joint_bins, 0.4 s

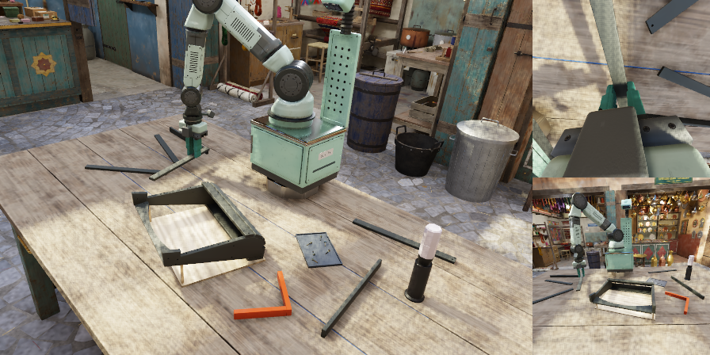R joints 58 44 3 130 -16 6 -57, 200 -321 75, 0 0 -100, 28 -96 0, 23. Camera 998 838 713, -63 -62 -47, -71 70 5

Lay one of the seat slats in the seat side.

103 87 142 147 127 151 131 27
